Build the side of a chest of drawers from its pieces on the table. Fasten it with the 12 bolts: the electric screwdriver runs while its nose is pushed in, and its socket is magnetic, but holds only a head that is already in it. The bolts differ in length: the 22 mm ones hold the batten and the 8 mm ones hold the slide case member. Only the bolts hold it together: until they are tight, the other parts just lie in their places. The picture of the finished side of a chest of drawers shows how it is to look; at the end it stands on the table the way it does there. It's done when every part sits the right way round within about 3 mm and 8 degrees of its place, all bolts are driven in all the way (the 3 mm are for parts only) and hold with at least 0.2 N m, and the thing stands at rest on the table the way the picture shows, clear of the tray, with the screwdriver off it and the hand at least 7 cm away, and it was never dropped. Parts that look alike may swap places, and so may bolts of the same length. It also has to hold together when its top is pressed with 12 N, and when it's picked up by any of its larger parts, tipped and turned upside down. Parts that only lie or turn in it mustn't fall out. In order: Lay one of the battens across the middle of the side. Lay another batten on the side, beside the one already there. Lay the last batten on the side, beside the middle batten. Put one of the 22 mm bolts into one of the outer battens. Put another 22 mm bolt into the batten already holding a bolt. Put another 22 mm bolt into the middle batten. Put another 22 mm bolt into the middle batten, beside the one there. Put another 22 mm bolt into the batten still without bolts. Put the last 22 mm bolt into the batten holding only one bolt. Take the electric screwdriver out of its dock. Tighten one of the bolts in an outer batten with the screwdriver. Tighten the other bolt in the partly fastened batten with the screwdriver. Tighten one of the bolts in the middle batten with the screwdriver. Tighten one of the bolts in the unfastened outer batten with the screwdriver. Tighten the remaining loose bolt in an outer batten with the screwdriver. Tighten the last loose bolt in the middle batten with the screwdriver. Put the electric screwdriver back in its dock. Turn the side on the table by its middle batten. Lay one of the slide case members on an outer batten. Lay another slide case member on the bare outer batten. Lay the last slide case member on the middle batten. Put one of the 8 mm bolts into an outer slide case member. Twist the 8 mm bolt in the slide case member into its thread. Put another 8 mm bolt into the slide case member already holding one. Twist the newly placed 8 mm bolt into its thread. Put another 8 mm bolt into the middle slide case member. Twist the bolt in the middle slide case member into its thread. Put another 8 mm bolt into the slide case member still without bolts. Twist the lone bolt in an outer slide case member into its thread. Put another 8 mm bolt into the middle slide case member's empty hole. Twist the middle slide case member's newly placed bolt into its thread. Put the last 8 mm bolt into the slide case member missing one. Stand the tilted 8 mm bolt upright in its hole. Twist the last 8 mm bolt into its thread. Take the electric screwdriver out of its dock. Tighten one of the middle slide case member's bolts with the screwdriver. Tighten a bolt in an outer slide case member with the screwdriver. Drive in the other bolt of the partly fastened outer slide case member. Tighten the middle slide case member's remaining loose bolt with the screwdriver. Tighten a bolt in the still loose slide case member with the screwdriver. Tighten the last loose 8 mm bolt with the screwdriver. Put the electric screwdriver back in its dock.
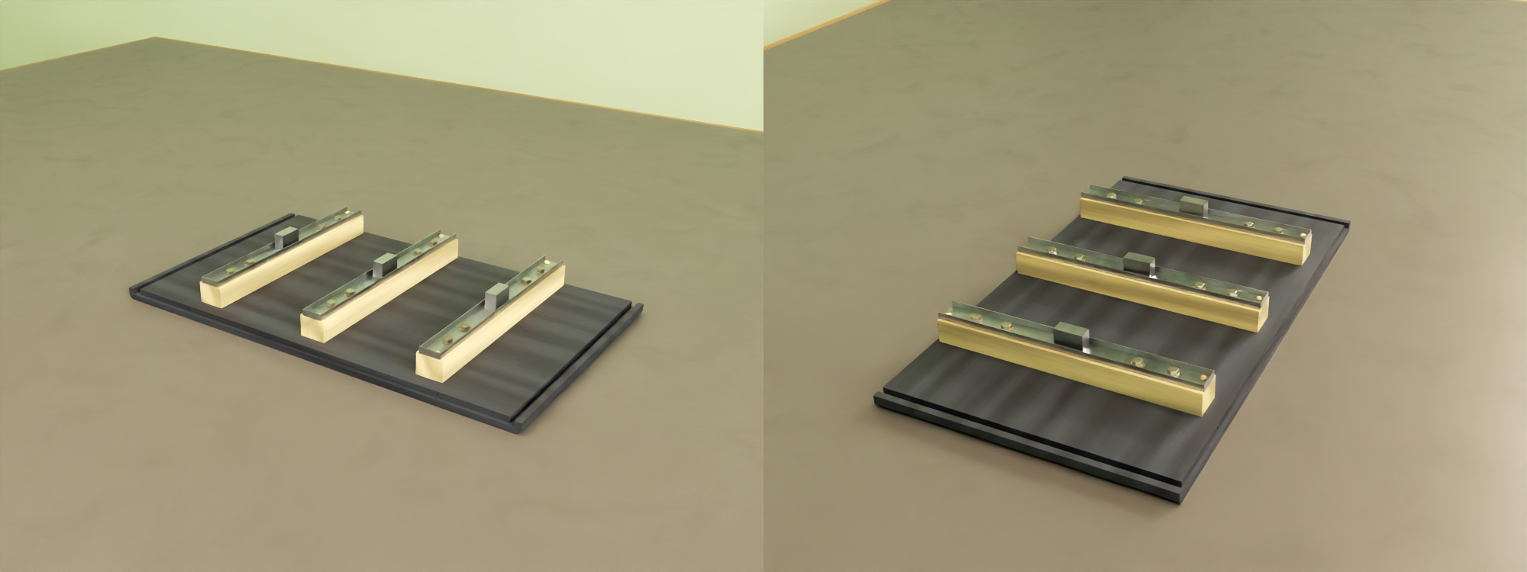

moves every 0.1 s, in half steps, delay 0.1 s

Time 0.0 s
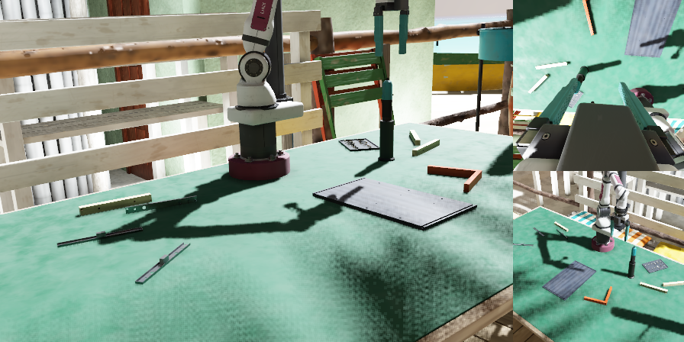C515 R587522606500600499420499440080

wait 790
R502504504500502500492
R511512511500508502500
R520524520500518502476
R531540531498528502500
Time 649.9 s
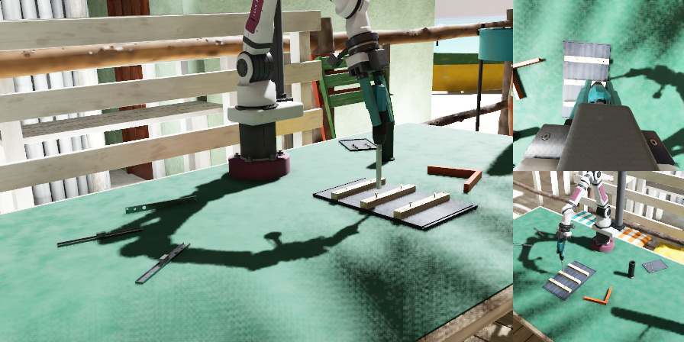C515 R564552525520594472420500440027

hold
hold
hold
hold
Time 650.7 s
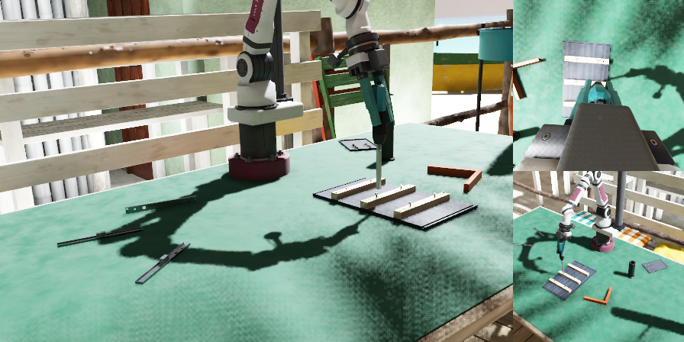C515 R564552525520594472420500440027

hold
hold
hold
hold
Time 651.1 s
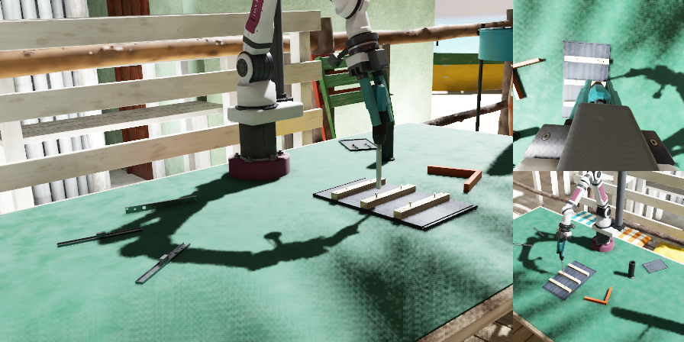C515 R564552525520594472420500440027

hold
hold
hold
hold
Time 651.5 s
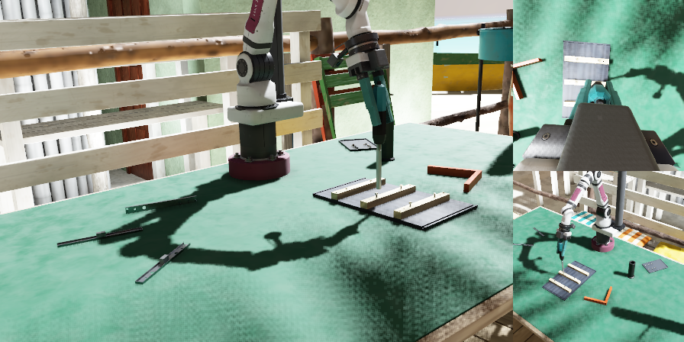C515 R564552525520594472420500440027

hold
hold
hold
hold
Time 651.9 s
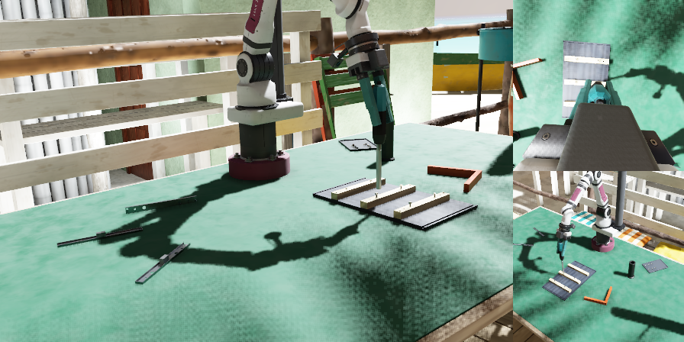C515 R564552525520594472420500440027

hold
hold
hold
hold
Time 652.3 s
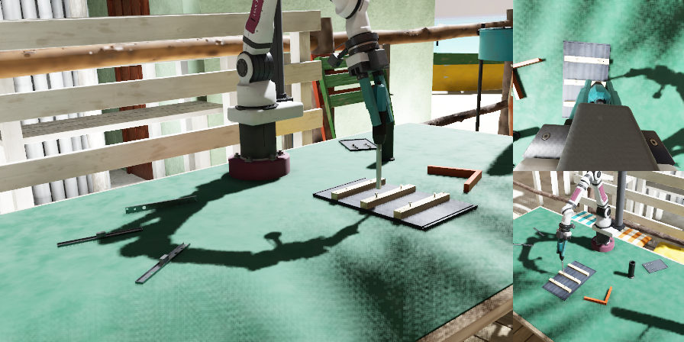C515 R564552525520594472420500440027

hold
hold
hold
hold
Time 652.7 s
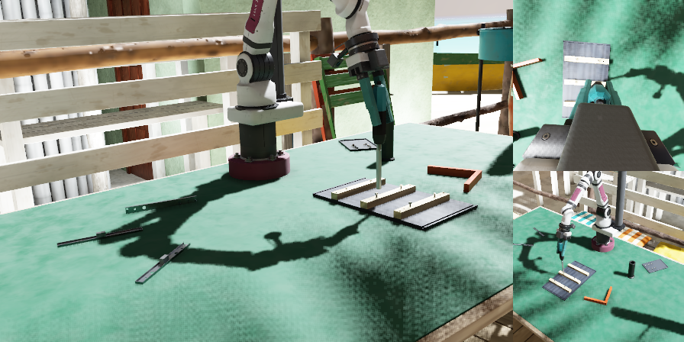C515 R564552525520594472420500440027

hold
hold
hold
hold
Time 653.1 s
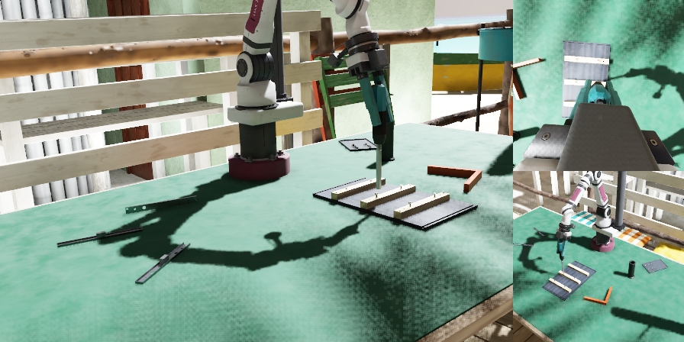C515 R564552525520594472420500440027

hold
hold
hold
hold
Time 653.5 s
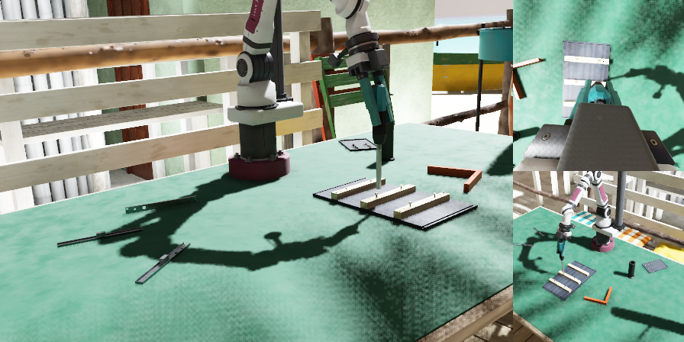C515 R564552525520594472420500440027

hold
hold
hold
hold
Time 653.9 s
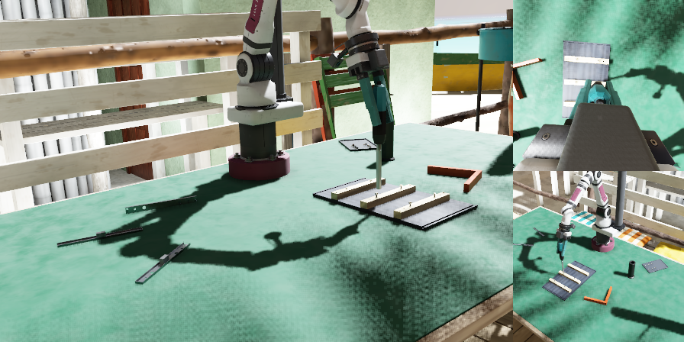C515 R564552525520594472420500440027

hold
hold
hold
hold
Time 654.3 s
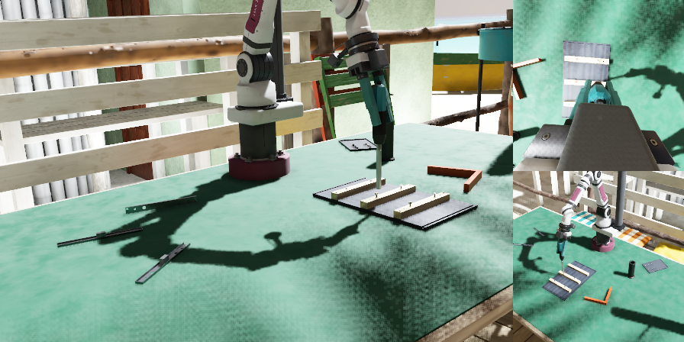C515 R564552525520594472420500440027

hold
hold
hold
hold
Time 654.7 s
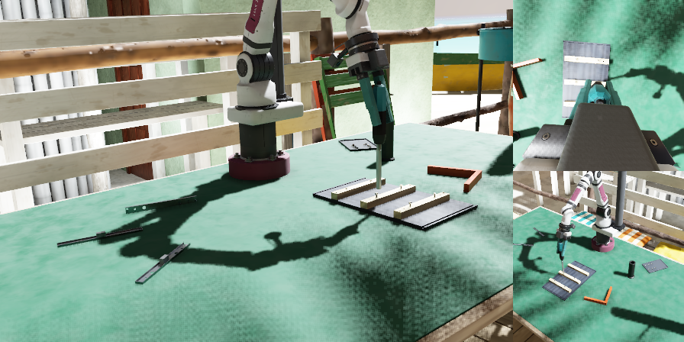C515 R564552525520594472420500440027

hold
hold
hold
hold
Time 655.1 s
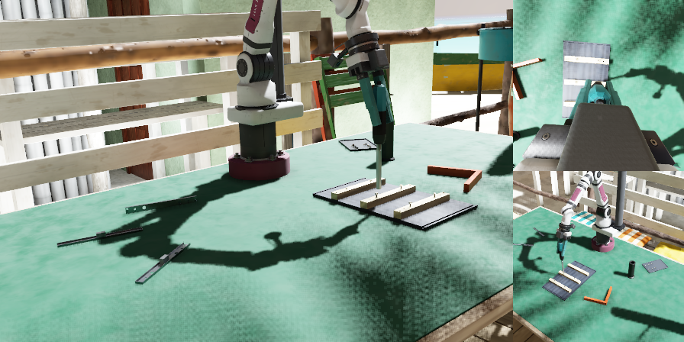C515 R564552525520594472420500440027

hold
hold
hold
hold
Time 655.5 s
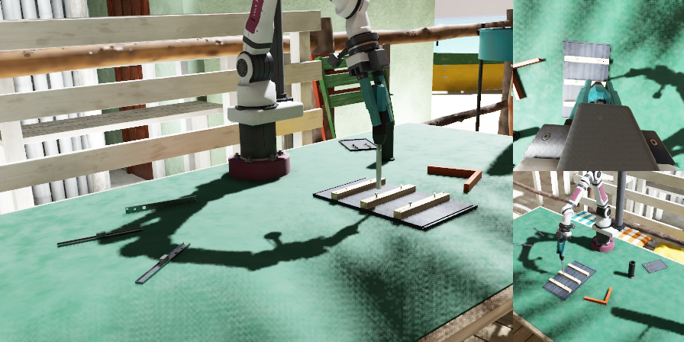C515 R564552525520594472420500440027

hold
hold
hold
hold
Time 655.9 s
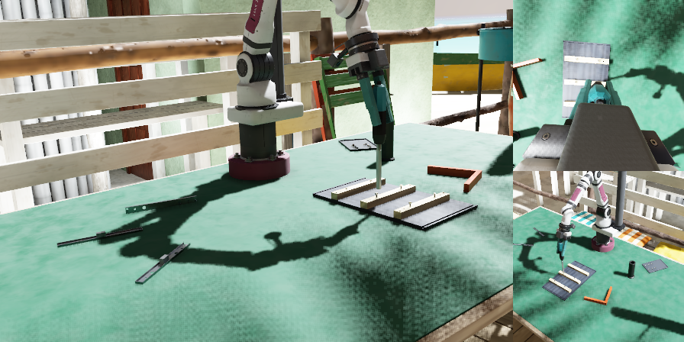C515 R564552525520594472420500440027

hold
hold
hold
hold
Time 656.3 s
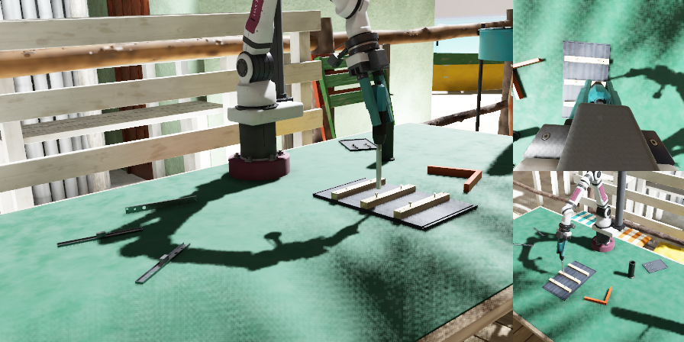C515 R564552525520594472420500440027

hold
hold
hold
hold
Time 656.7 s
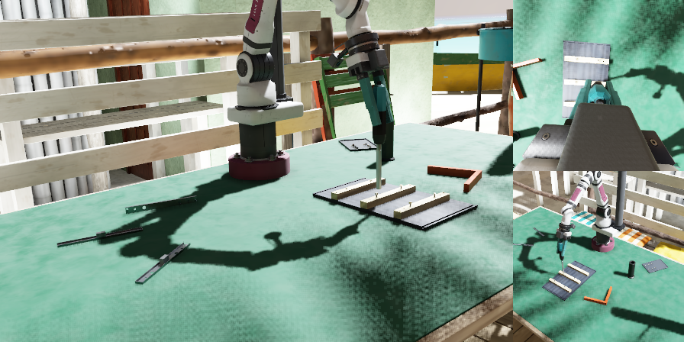C515 R564552525520594472420500440027

hold
hold
hold
hold
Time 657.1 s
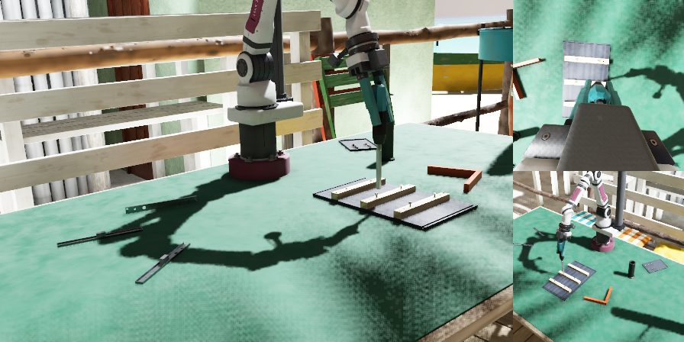C515 R564552525520594472420500440027

hold
hold
hold
hold
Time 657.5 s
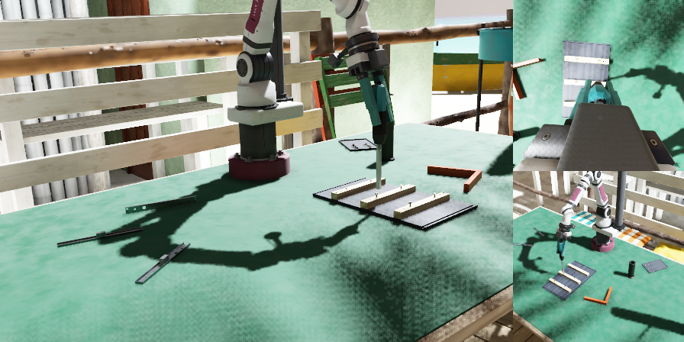C515 R564552525520594472420500440027

hold
hold
hold
hold
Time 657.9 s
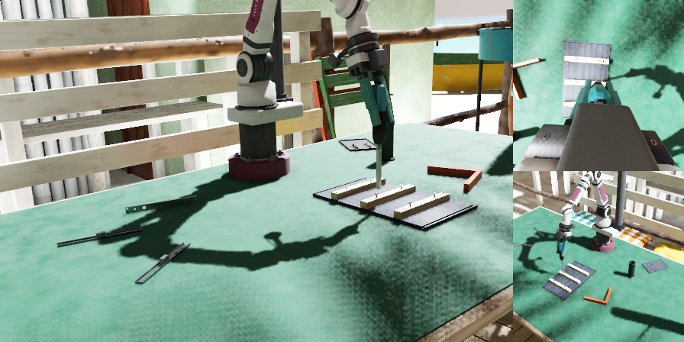C515 R564552525520594472420500440027

R498502502
R495508507
R495510507
R496510504
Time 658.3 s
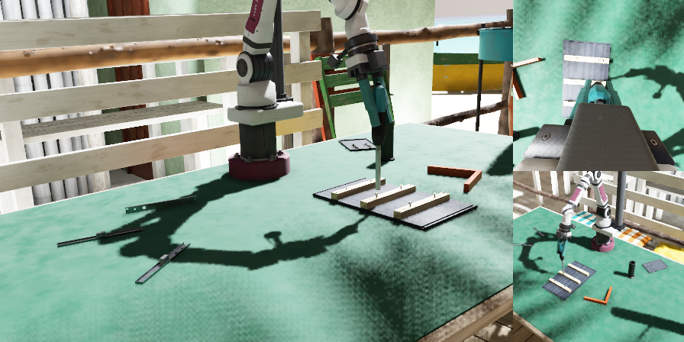C515 R564552525520594472420500440027

R498510502
R500510500
hold
R500506500
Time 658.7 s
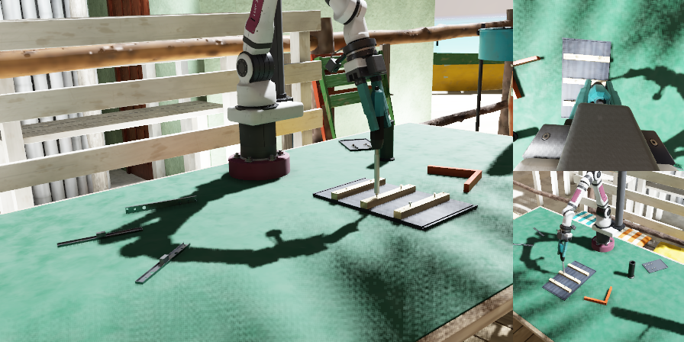C515 R564555526521594473420500440027

R500504500
hold
hold
hold
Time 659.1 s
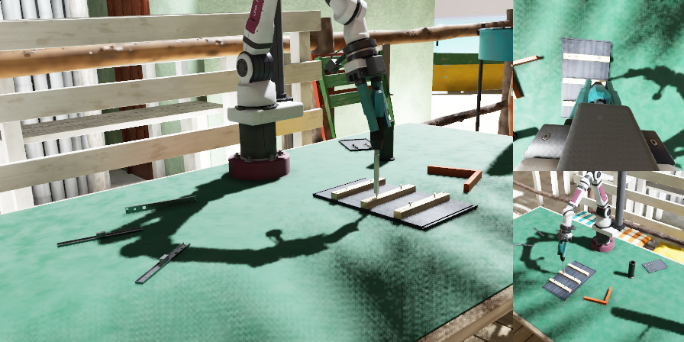C515 R563555526520594472420500440027

hold
hold
hold
hold
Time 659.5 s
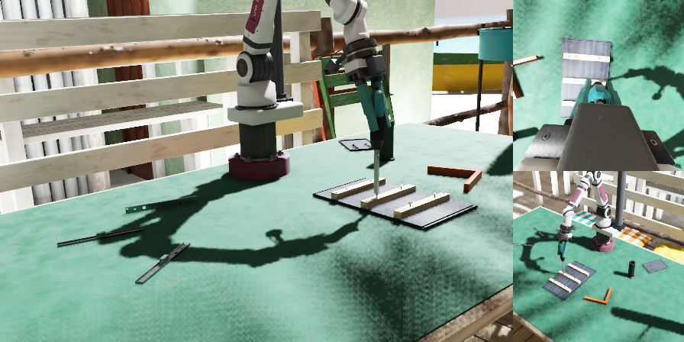C515 R563555526520594472420500440027

hold
hold
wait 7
R500506500
R500508500
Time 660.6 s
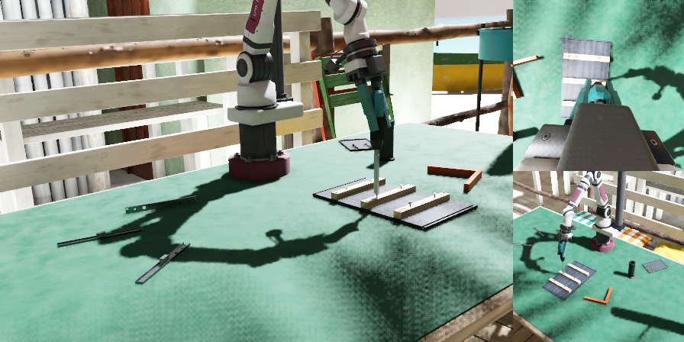C515 R563555526520594472420500440027

hold
R502508500
R502508500
R500510500500500500500
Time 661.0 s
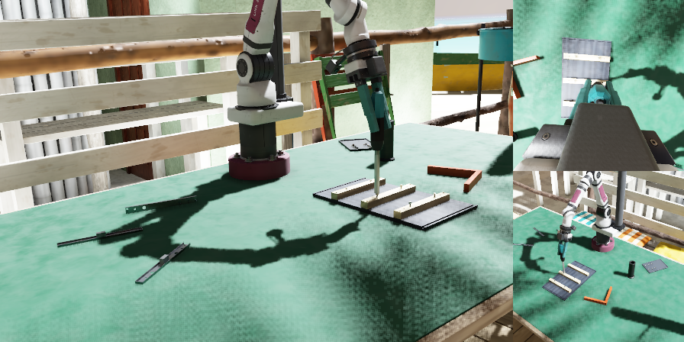C515 R564555526520594473420500440027

hold
hold
R498506502
hold
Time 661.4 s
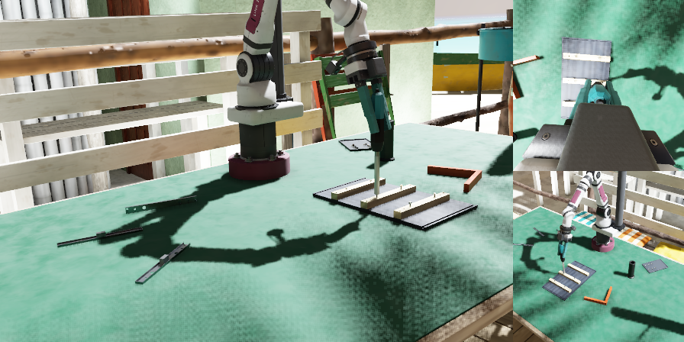C515 R564556526520594473420500440027

hold
R500508500
hold
hold
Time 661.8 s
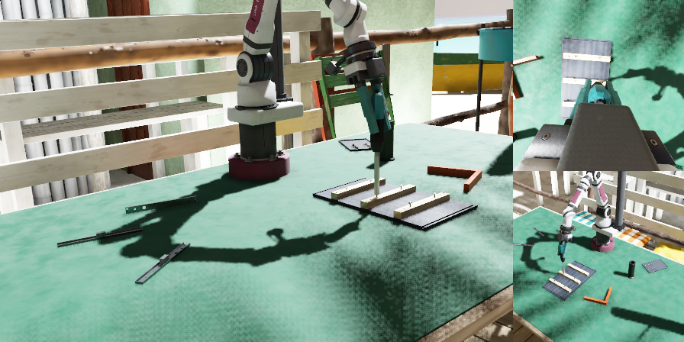C515 R564556526521594473420500440027

hold
hold
R500508500
hold
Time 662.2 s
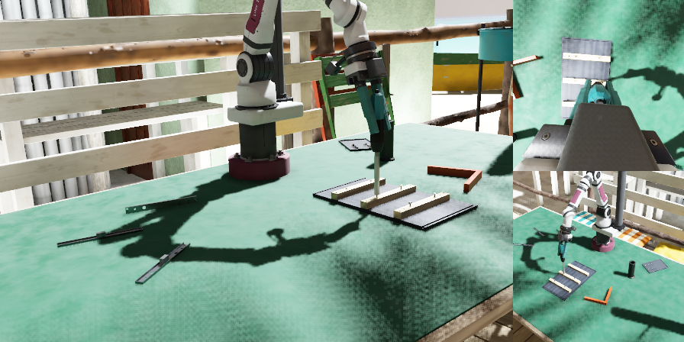C515 R564556526521594473420500440027

hold
hold
hold
hold
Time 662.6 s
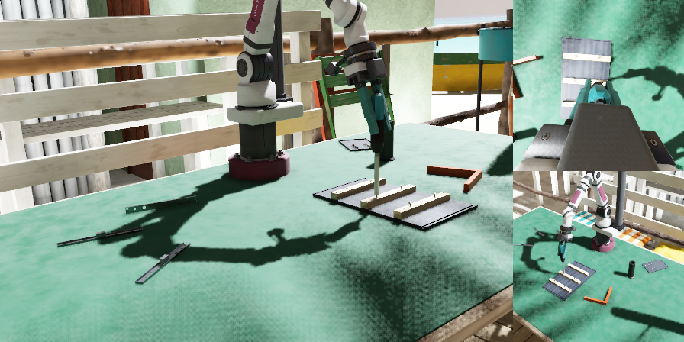C515 R564556526520594473420500440027

hold
hold
hold
R500508500
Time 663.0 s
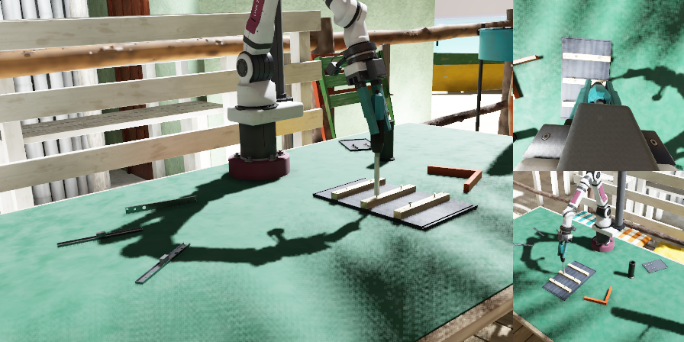C515 R564556526520594473420500440027

hold
hold
hold
hold
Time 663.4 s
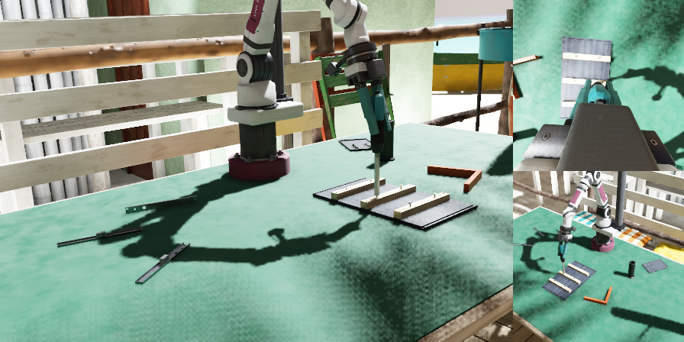C515 R564557526520594473420500440027

hold
hold
R500508500
hold
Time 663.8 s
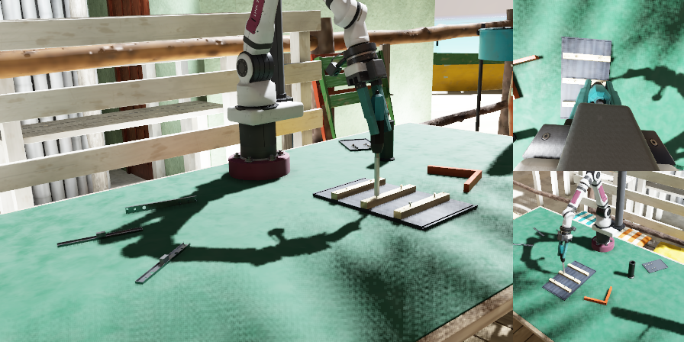C515 R564557526520594473420500440027

hold
hold
hold
hold
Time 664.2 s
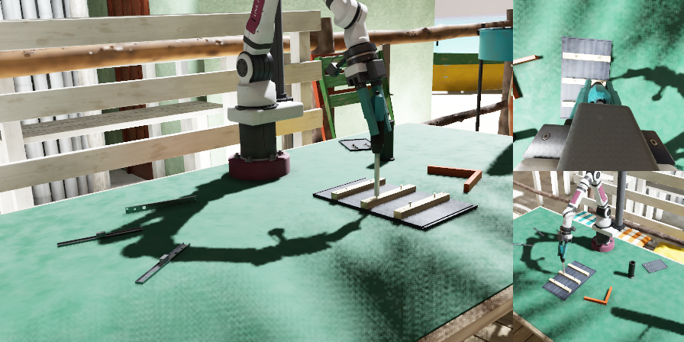C515 R564557526520594473420500440027

hold
R500508500
hold
hold
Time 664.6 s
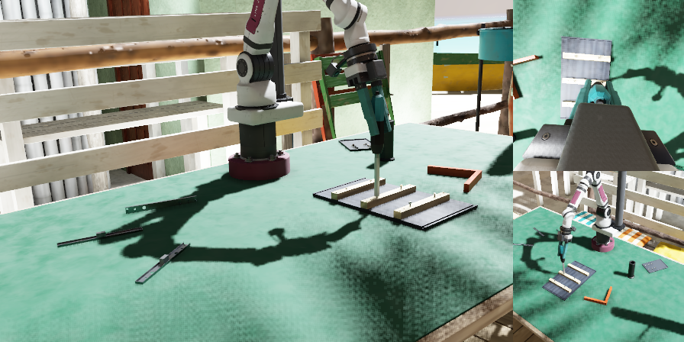C515 R564557526520594473420500440027

hold
hold
hold
hold
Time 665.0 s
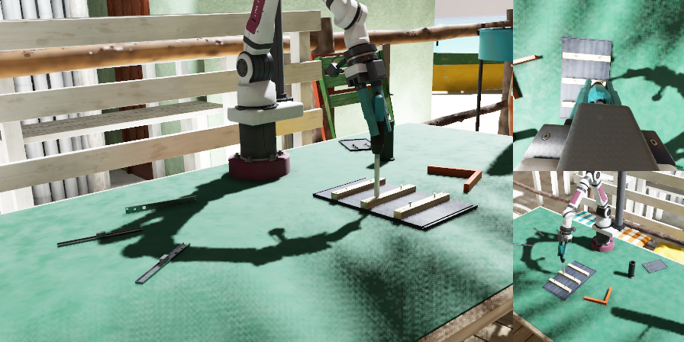C515 R564557526520594473420500440027

hold
R500508500
hold
hold
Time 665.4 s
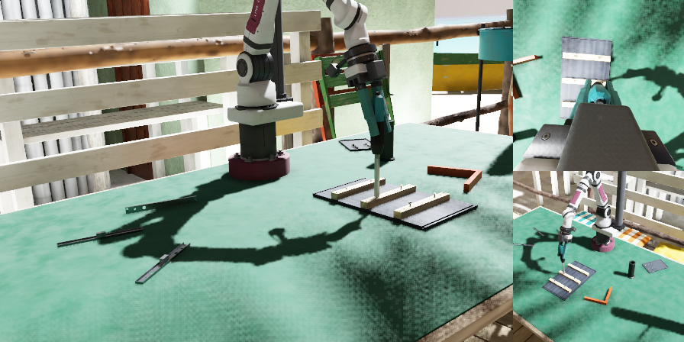C515 R564557526520594473420500440027

hold
R500508502
hold
hold
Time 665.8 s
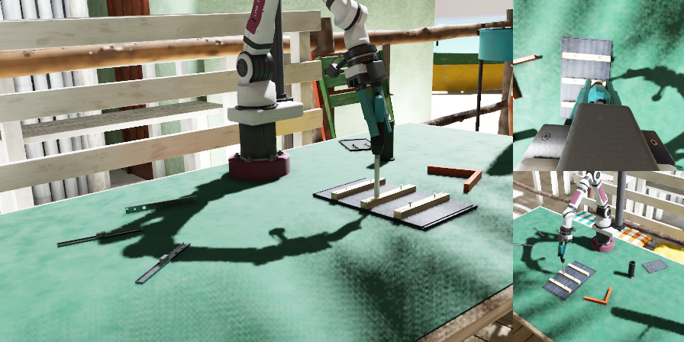C515 R564558526520594473420500440027

hold
hold
hold
hold
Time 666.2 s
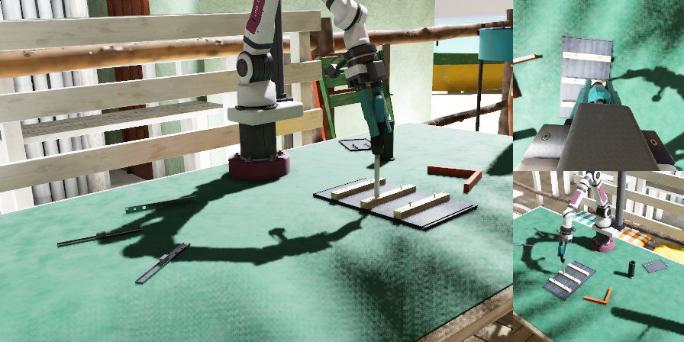C515 R564558526521594473421500439027

hold
hold
hold
hold
hold
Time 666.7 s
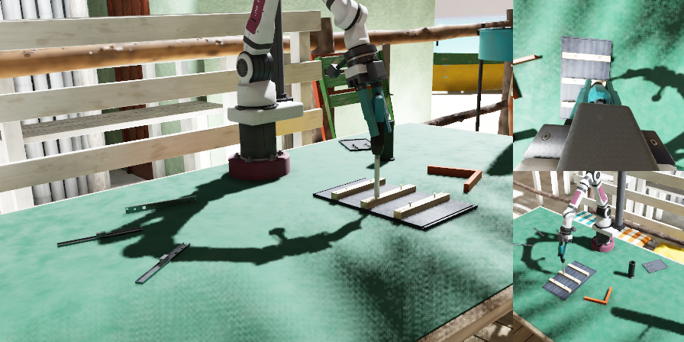C515 R564558526520594473420500440027

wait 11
R500506500
R506502499502500504500
R513500495505500510500
R519502492505500513500
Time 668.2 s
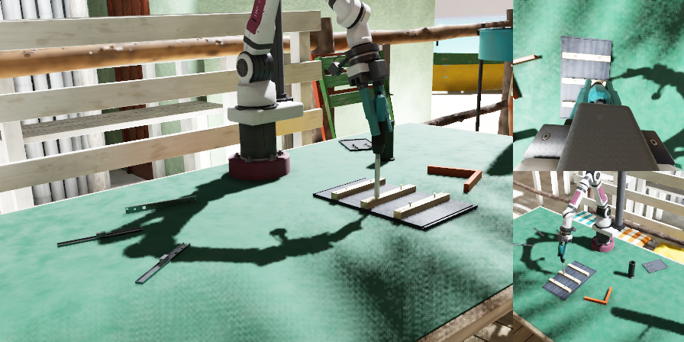C515 R565557526518595474420498440027

R527506489506500517500
R535508486508500521500
R538508484508500521500
R538510482508498519500
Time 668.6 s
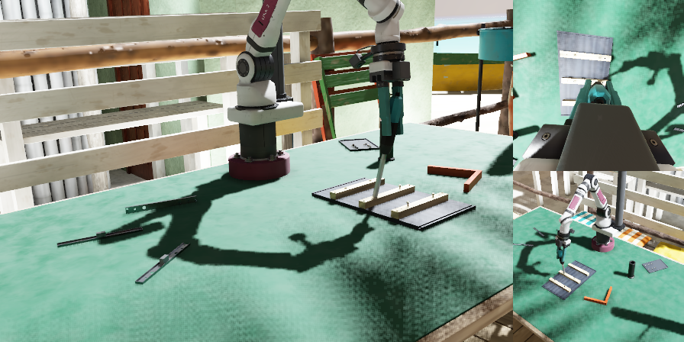C515 R570558523500598481421488440027

R537510484506498517500
R533510488506500517500
R527510489506500515500
R519508492505500510500
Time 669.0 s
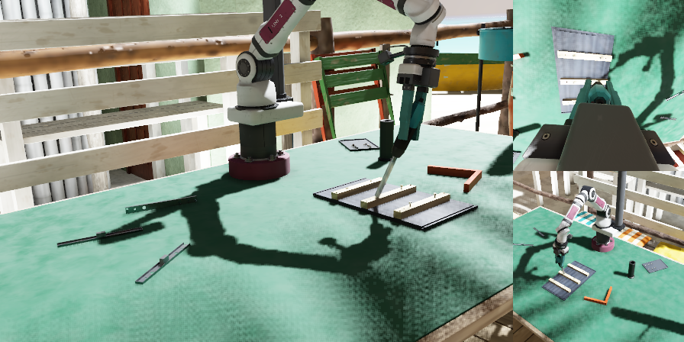C515 R577560521483598488424479439027

R512504495502500504500
hold
hold
hold
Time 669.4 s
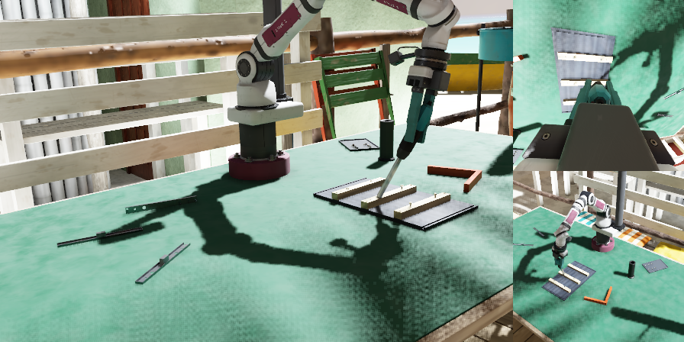C515 R579561520479597490424477439027

hold
hold
hold
hold
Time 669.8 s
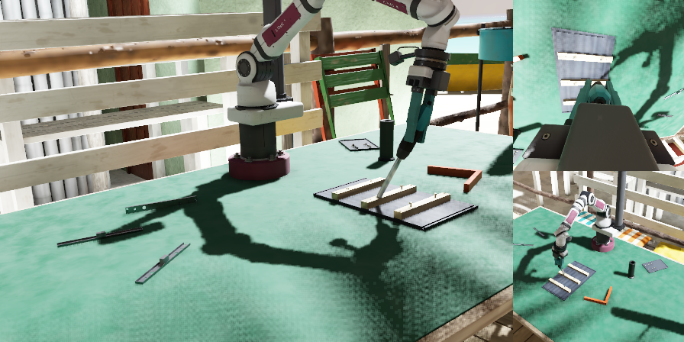C515 R579561520480597489424477439027

hold
hold
hold
hold
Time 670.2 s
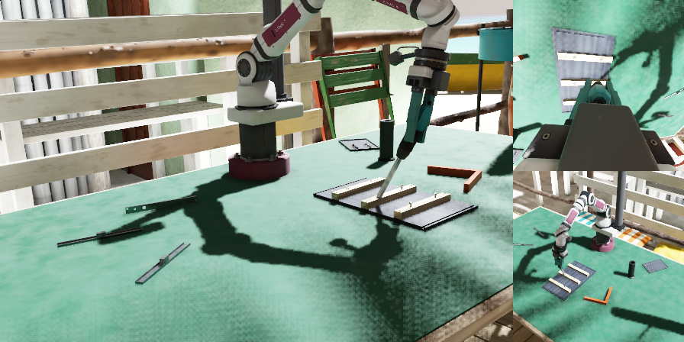C515 R579561520480597489424477439027

hold
hold
hold
hold
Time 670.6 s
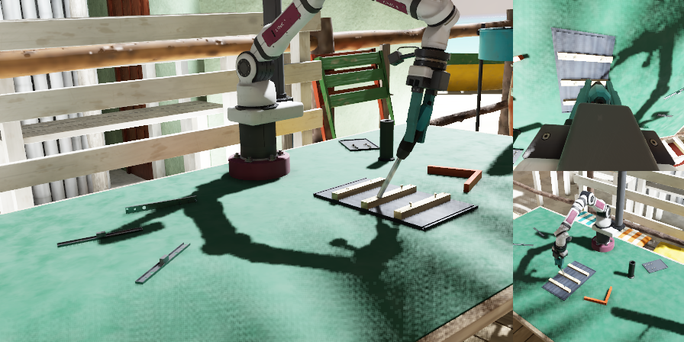C515 R579561520480597489424477439027

hold
hold
hold
hold
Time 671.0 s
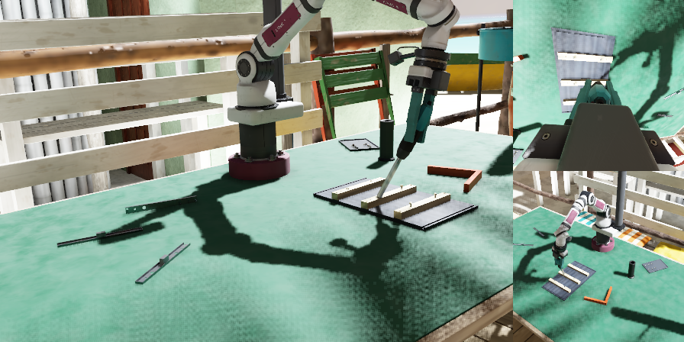C515 R579561520480597489424477439027

hold
hold
hold
hold
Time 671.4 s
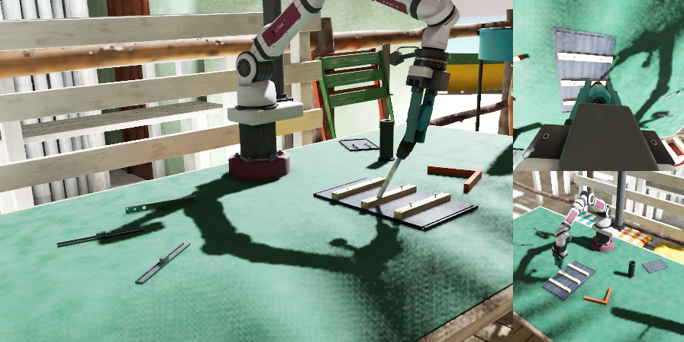C515 R579561520480597489424477439027

hold
hold
hold
hold
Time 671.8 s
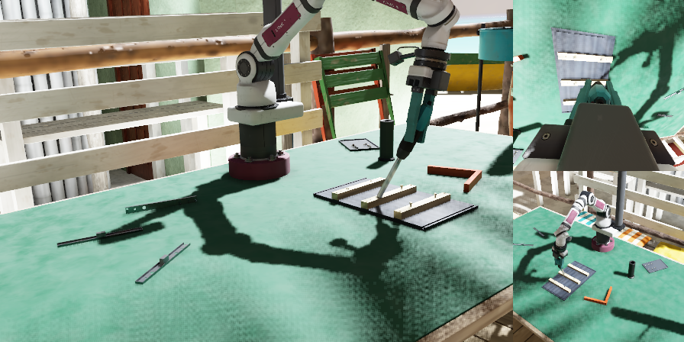C515 R579561520480597489424477439027

hold
hold
hold
hold
